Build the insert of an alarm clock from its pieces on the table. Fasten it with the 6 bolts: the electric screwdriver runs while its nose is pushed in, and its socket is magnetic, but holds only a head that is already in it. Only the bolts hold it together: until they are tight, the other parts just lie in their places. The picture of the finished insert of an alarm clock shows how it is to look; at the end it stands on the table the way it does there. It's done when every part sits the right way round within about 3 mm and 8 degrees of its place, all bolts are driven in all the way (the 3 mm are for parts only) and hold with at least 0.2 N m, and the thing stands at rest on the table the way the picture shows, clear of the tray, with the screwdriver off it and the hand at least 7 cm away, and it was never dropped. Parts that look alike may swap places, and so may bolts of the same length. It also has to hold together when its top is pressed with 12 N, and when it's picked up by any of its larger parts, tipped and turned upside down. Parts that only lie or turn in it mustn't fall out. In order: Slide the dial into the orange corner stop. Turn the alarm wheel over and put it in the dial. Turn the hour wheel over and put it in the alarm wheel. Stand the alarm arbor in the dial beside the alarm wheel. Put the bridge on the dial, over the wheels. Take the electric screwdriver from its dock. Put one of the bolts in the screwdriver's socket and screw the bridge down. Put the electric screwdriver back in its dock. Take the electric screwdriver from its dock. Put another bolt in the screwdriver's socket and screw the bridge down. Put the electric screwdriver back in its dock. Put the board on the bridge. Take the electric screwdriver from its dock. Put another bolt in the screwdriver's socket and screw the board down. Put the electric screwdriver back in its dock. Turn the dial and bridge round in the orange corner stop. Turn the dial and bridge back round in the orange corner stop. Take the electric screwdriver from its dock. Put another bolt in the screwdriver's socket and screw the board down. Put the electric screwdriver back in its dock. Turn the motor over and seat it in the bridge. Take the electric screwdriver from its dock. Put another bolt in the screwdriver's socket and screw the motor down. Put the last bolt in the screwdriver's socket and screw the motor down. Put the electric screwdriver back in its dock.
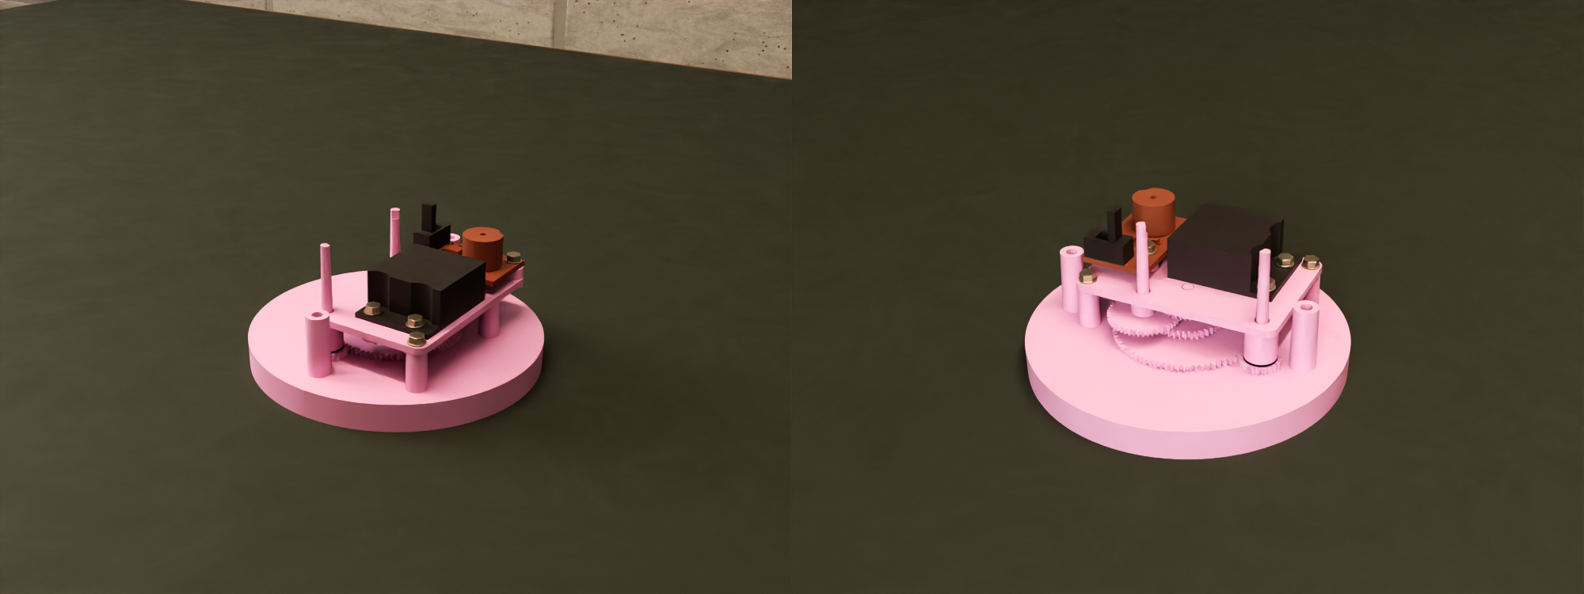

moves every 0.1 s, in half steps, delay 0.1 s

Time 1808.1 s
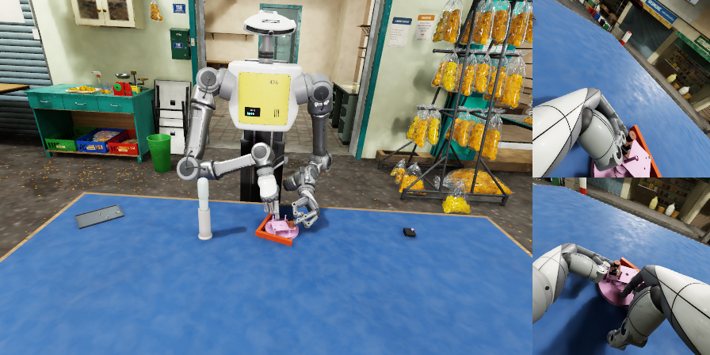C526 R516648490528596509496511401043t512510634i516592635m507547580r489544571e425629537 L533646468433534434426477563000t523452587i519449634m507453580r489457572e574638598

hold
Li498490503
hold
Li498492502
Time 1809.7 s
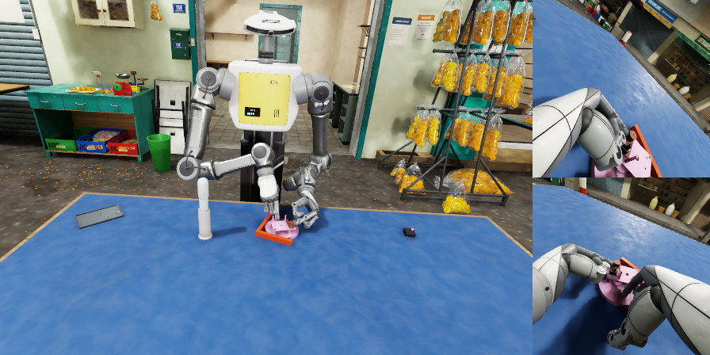C526 R516648490528596509496511401043t512510634i516592635m507547580r489544571e425629537 L533646468433534434426477563000t523452587i519448635m507453580r489457572e574638598

Li499495501
Ri499500501 Li499496501
Li499498501
L500504500
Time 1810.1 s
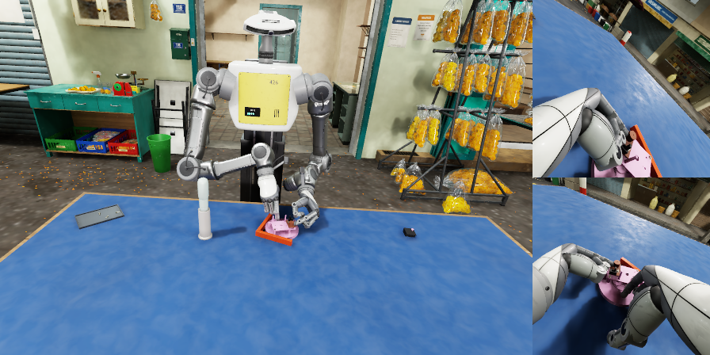C526 R516648490528596509496511401043t512510634i516591635m507547580r489544571e425629537 L533646468433534434426477563000t523452587i519448634m507453580r489457572e574638598

L504500501
L512496504
L515492506
Ri499501501 L515488506
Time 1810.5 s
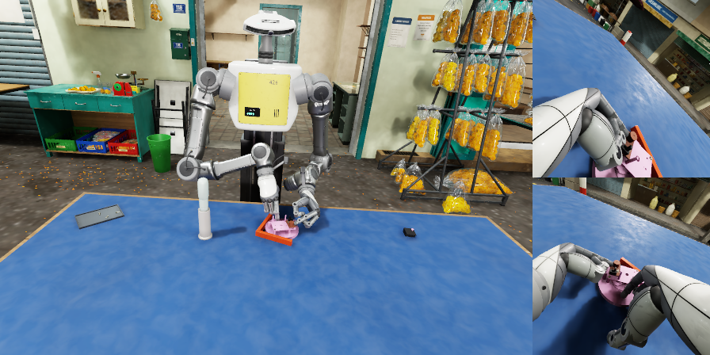C526 R516648490528596510496511401043t512510634i516591635m507547580r489544571e425629537 L534646469433535434426477563000t523452587i519449634m507453580r489457572e575637599

L514488508i500499500
L514490508i500500501e519494504
Ri499502500 L517490507
L519492508i500499500
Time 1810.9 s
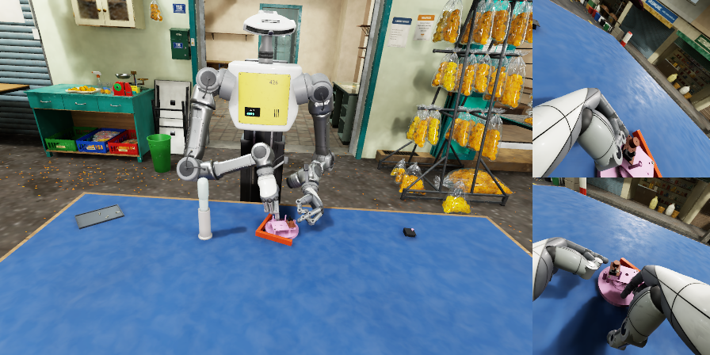C526 R516648490528596509496511401043t512510634i516591636m507547580r489544571e425629537 L537643470433535434426477563000t523452587i519449634m507453580r489457572e578636600

L518494510i500501500
Ri499502500 L514494508i500500501
Li500501500
hold
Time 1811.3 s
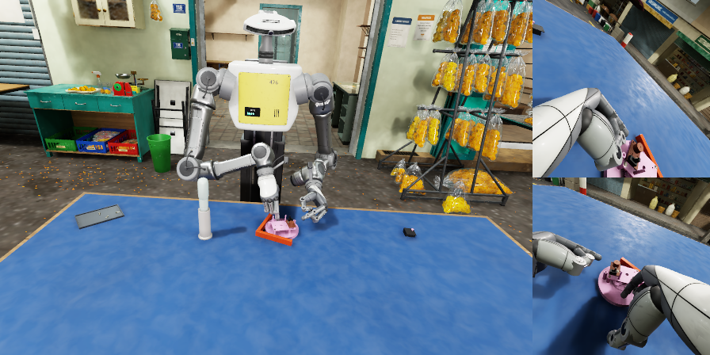C526 R516648490528596509496511401043t512510634i516591635m507547580r489544571e425629537 L541642472433534434426477563000t523452587i519448635m507453580r489457572e582635602

hold
Li500499500
hold
hold
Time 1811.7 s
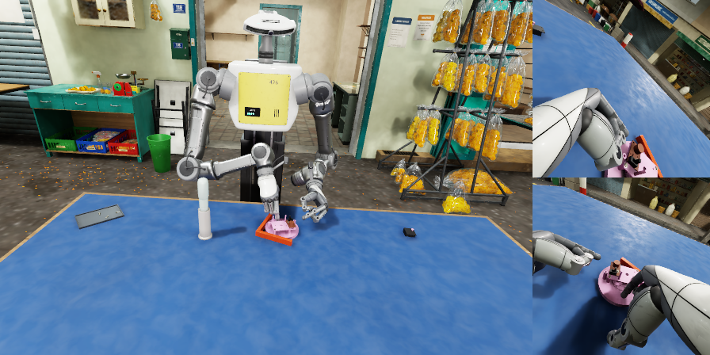C526 R516648490528596509496511401043t512510634i516591635m507547580r489544571e425629537 L541642472433534434426477563000t523452587i519449634m507453580r489457572e582635602

Ri499502501
Li500498501
hold
Ri500503500
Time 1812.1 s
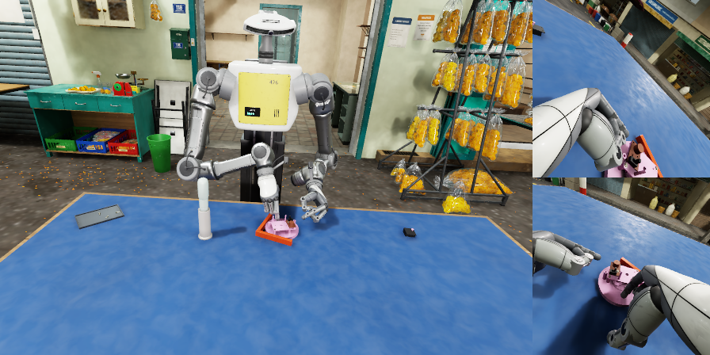C526 R516648490528596509496511401043t512510634i516591636m507547580r489544571e425629537 L541642472433534434426477563000t522452587i519450634m507453580r489457572e582635602

hold
hold
Ri499503500
hold
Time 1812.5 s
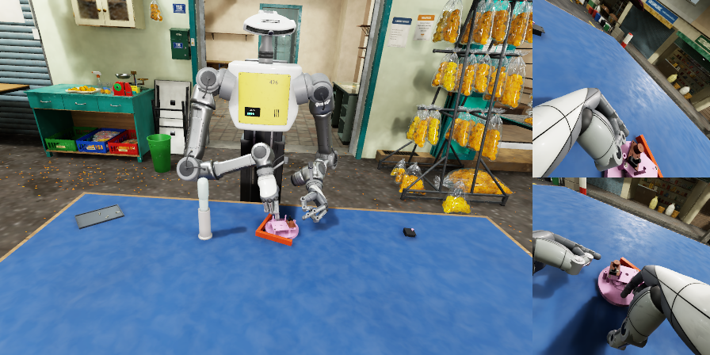C526 R516648490528596509496511401043t512510634i517591635m507547580r489544571e425629537 L541642472433534434426477563000t523452587i519449634m507453580r489457572e582635602

hold
hold
Ri499503501
hold
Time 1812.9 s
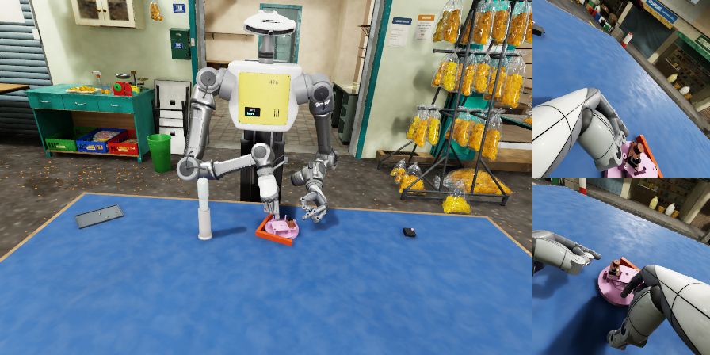C526 R516648490528596510496511401043t512510634i516592635m507547580r489544571e425629537 L541642472433534434426477563000t523452587i519449634m507453580r489457572e582635602

hold
hold
hold
hold
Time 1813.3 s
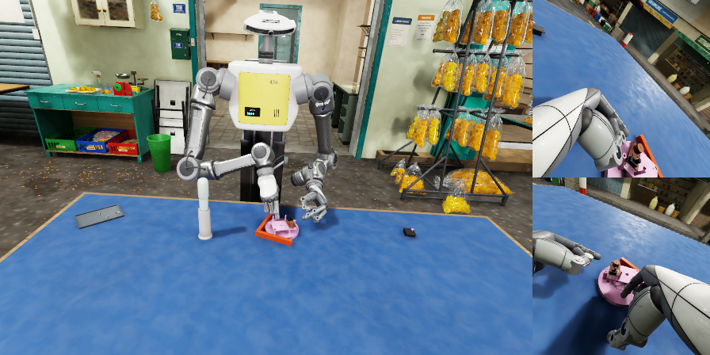C526 R516648490528596509496511401043t512510634i516591636m507547580r489544571e425629537 L541642472433534434426477563000t523452587i519449634m507453580r489457572e582635602

hold
hold
hold
hold
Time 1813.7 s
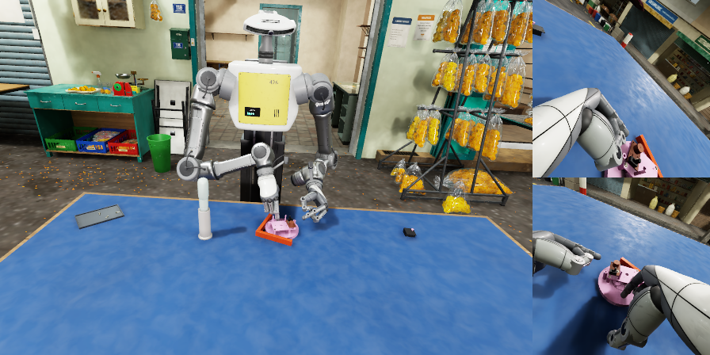C526 R516648490528596509496511401043t512510634i516591636m507547580r489544571e425629537 L541642472433534434426477563000t523452587i519449634m507453580r489457572e582635602

hold
hold
hold
hold
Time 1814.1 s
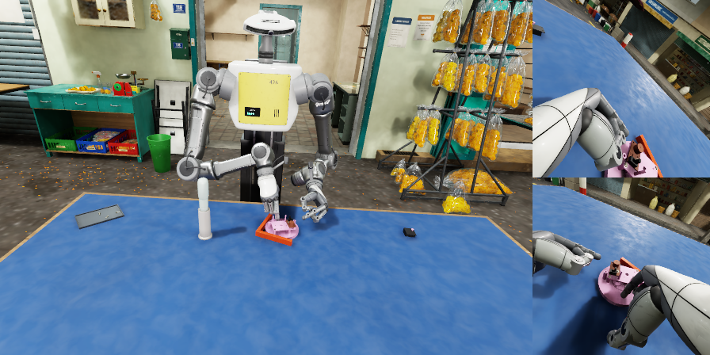C526 R516648490528596509496511401043t512510634i516591636m507547580r489544571e425629537 L541642472433534434426477563000t523452587i519449634m507453580r489457572e582635602

hold
Ri499504500
hold
hold
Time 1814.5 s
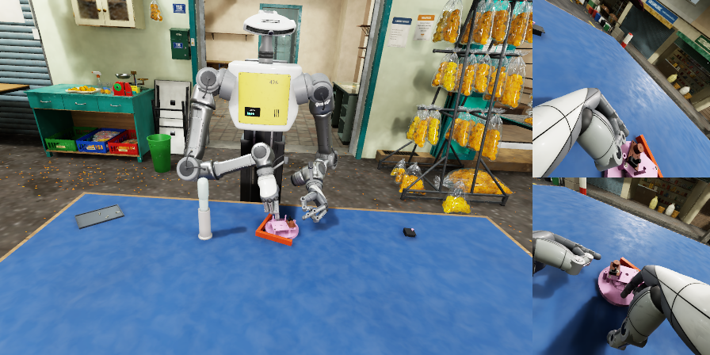C526 R516648490528596509496511401043t512510634i516591635m507547580r489544571e425629537 L541642472433534434426477563000t523452587i519449634m507453580r489457572e582635602

hold
hold
hold
hold
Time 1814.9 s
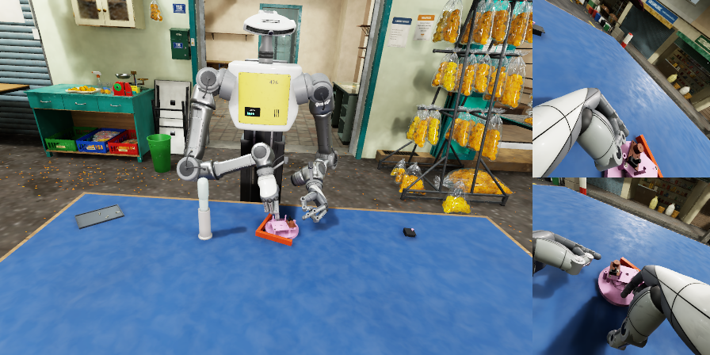C526 R516648490528596509496511401043t512510634i516592635m507547580r489544571e425629537 L541642472433534434426477563000t523452587i519449634m507453580r489457572e582635602

hold
hold
hold
hold
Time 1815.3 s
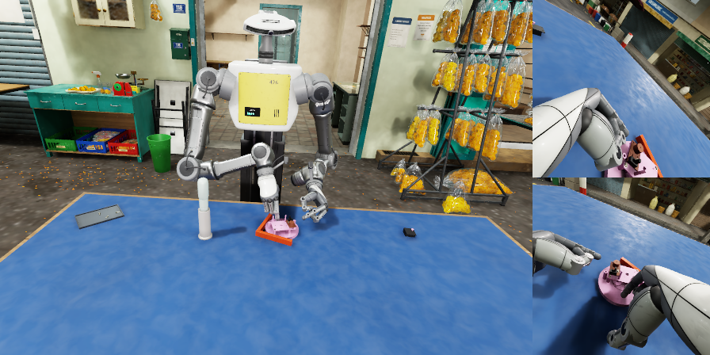C526 R516648490528596509496511401043t512510634i516592635m507547580r489544571e425629537 L541642472433534434426477563000t523452587i519449634m507453580r489457572e582635602

hold
hold
hold
hold
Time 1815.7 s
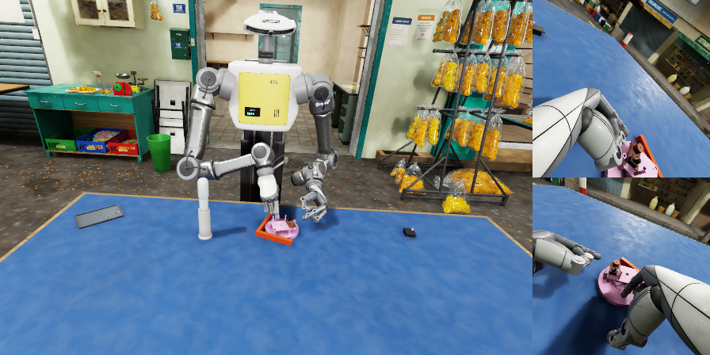C526 R516648490528596509496511401043t512510634i516592635m507547580r489544571e425629537 L541642472433534434426477563000t523452587i519449634m507453580r489457572e582635602

hold
hold
hold
hold
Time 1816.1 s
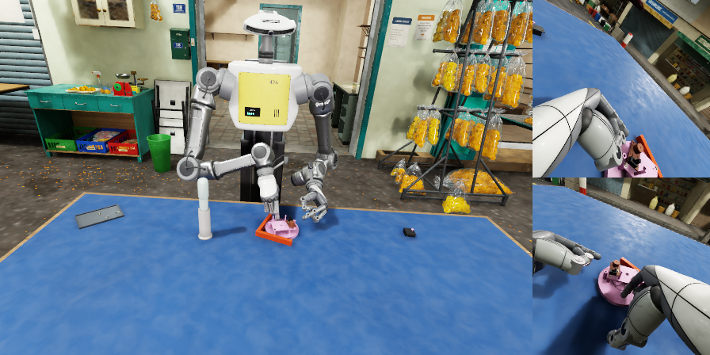C526 R516648490528596509496511401043t512510634i516592635m507547580r489544571e425629537 L541642472433534434426477563000t523452587i519449634m507453580r489457572e582635602

hold
hold
hold
hold
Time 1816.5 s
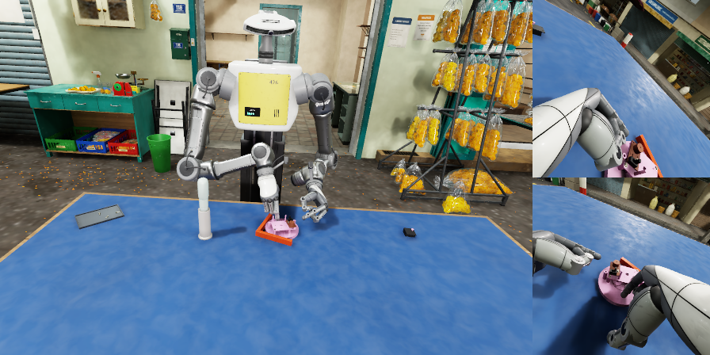C526 R516648490528596509496511401043t512510634i516592635m507547580r489544571e425629537 L541642472433534434426477563000t523452587i519449634m507453580r489457572e582635602

hold
Ri499503501
hold
hold
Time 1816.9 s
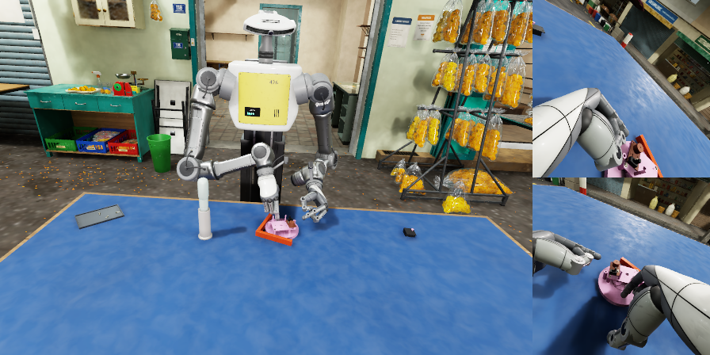C526 R516648490528596509496511401043t512510634i516592635m507547580r489544571e425629537 L541642472433534434426477563000t523452587i519449634m507453580r489457572e582635602

hold
hold
Ri499504500
hold
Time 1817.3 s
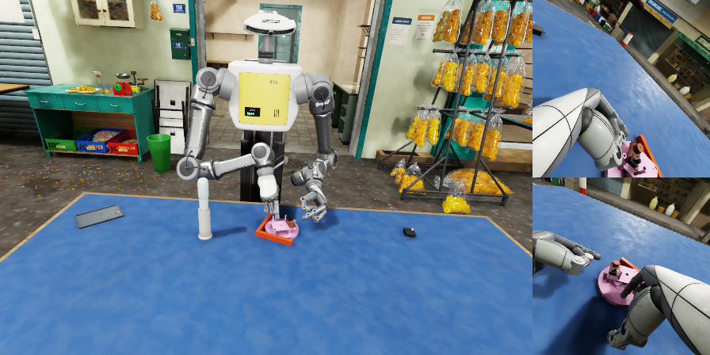C526 R516648490528596509496511401043t512510634i516591636m507547580r489544571e425629537 L541642472433534434426477563000t523452587i519449634m507453580r489457572e582635602

hold
hold
hold
Ri499504500
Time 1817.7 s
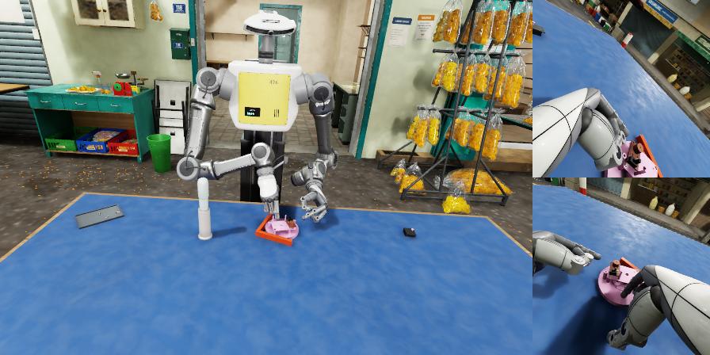C526 R516648490528596509496511401043t512510634i516592636m507547580r489544571e425629537 L541642472433534434426477563000t523452587i519449634m507453580r489457572e582635602

hold
hold
hold
Ri499504500
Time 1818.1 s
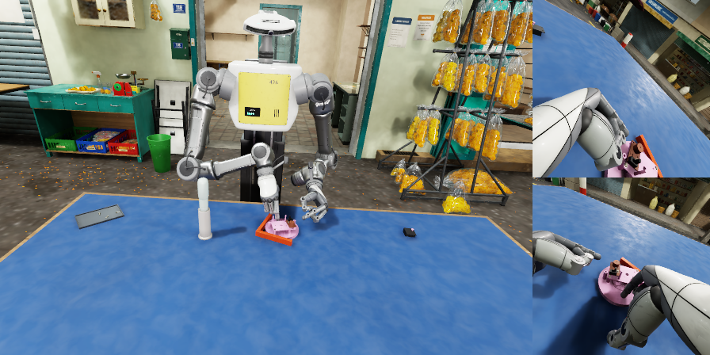C526 R516648490528596509496511401043t512510634i516592636m507547580r489544571e425629537 L541642472433534434426477563000t523452587i519449634m507453580r489457572e582635602

hold
hold
hold
hold
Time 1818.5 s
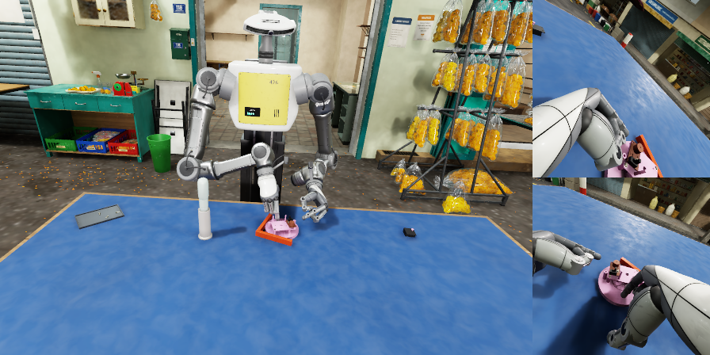C526 R516648490528596509496511401043t512510634i516592635m507547580r489544571e425629537 L541642472433534434426477563000t523452587i519449634m507453580r489457572e582635602

hold
hold
hold
hold
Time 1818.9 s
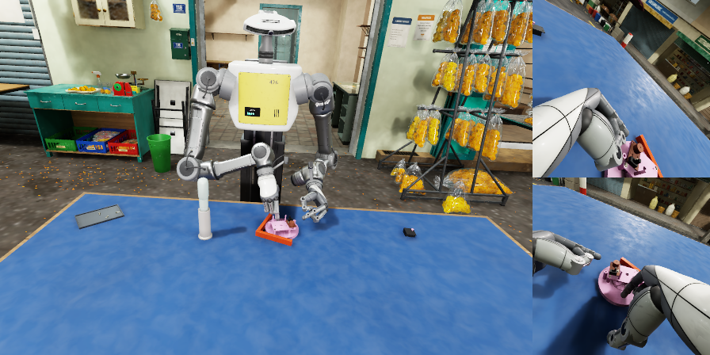C526 R516648490528596509496511401043t512510634i516592635m507547580r489544571e425629537 L541642472433534434426477563000t523452587i519449634m507453580r489457572e582635602

hold
hold
hold
hold
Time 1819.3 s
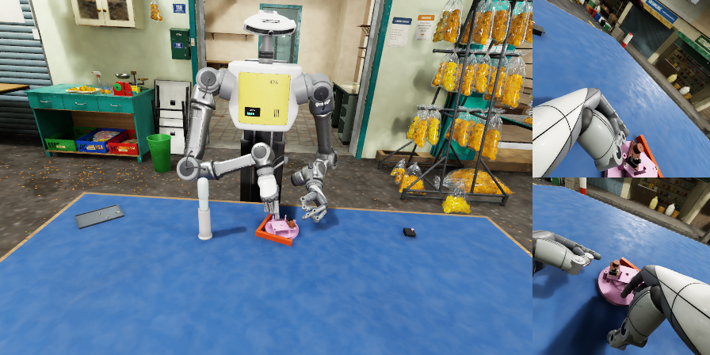C526 R516648490528596509496511401043t512510634i516592635m507547580r489544571e425629537 L541642472433534434426477563000t523452587i519449634m507453580r489457572e582635602

Ri500503500
hold
hold
hold
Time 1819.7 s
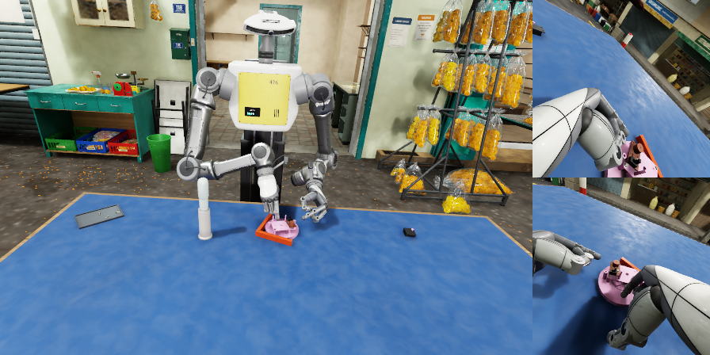C526 R516648490528596509496511401043t512510634i516592635m507547580r489544571e425629537 L541642472433534434426477563000t523452587i519449634m507453580r489457572e582635602

hold
hold
hold
Ri499504501
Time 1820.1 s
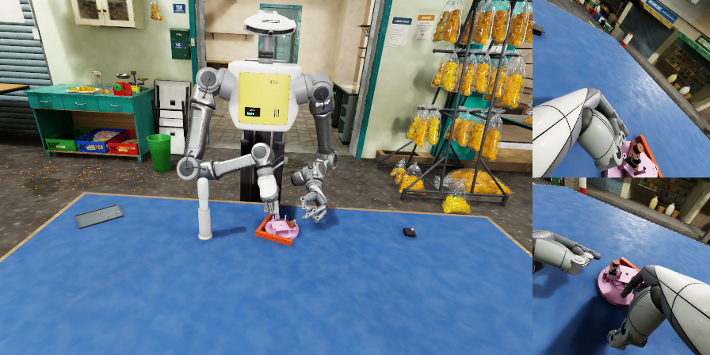C526 R516648490528596509496511401043t512510634i517592635m507547580r489544571e425629537 L541642472433534434426477563000t523452587i519449634m507453580r489457572e582635602

hold
hold
hold
Ri499504500
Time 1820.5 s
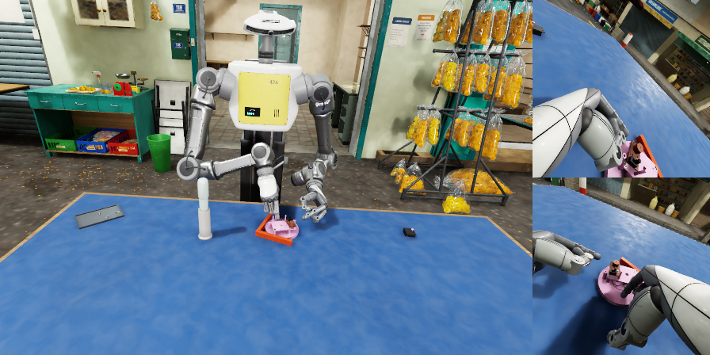C526 R516648490528596509496511401043t512510634i516592636m507547580r489544571e425629537 L541642472433534434426477563000t523452587i519449634m507453580r489457572e582635602

hold
hold
hold
hold
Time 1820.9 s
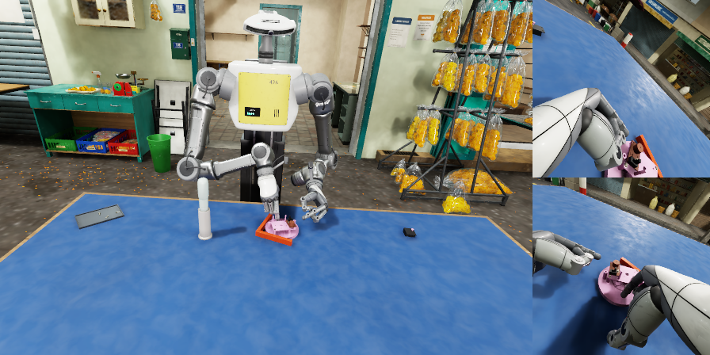C526 R516648490528596509496511401043t512510634i516592635m507547580r489544571e425629537 L541642472433534434426477563000t523452587i519449634m507453580r489457572e582635602

hold
hold
hold
hold
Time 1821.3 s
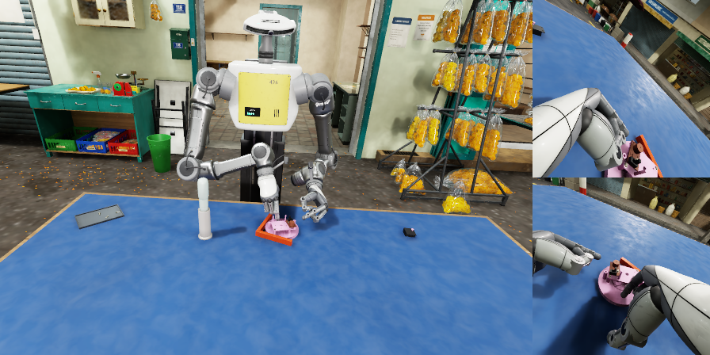C526 R516648490528596509496511401043t512510634i516592635m507547580r489544571e425629537 L541642472433534434426477563000t523452587i519449634m507453580r489457572e582635602

hold
hold
hold
hold
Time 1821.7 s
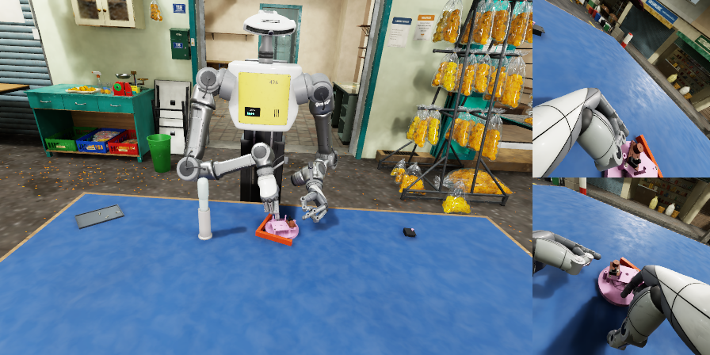C526 R516648490528596509496511401043t512510634i516592635m507547580r489544571e425629537 L541642472433534434426477563000t523452587i519449634m507453580r489457572e582635602

Ri498503500
hold
hold
hold
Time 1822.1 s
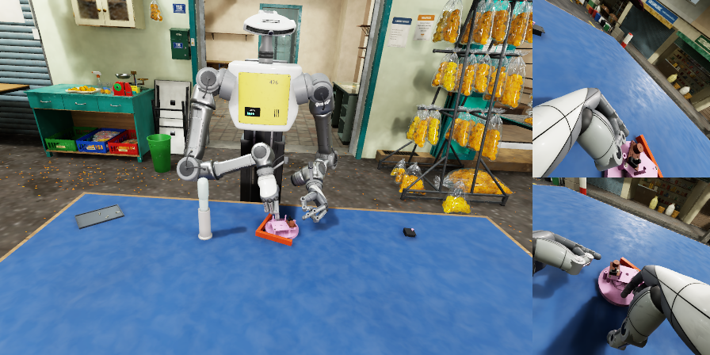C526 R516648490528596509496511401043t512510634i516592635m507547580r489544571e425629537 L541642472433534434426477563000t523452587i519449634m507453580r489457572e582635602

hold
Ri499503501
hold
hold
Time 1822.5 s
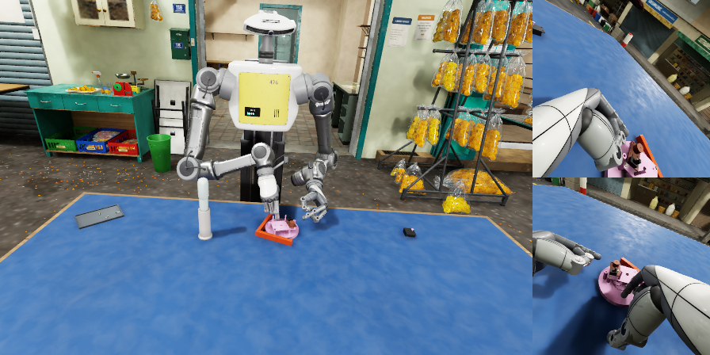C526 R516648490528596509497511401043t512510634i516592635m507547580r489544571e425629537 L541642472433534434426477563000t523452587i519449634m507453580r489457572e582635602

hold
hold
Ri500504500
hold
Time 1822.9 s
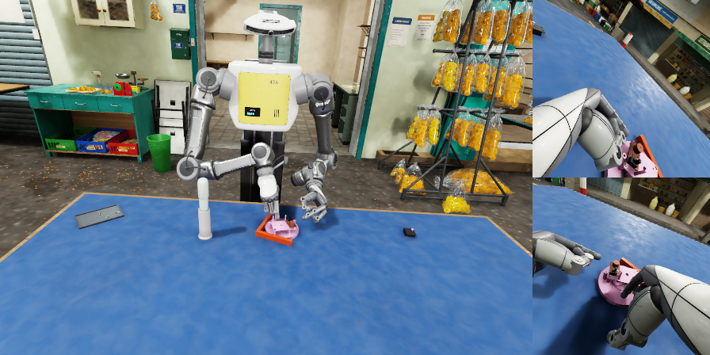C526 R516648490528596509497511401043t512510634i516591636m507547580r489544571e425629537 L541642472433534434426477563000t523452587i519449634m507453580r489457572e582635602

hold
hold
hold
hold
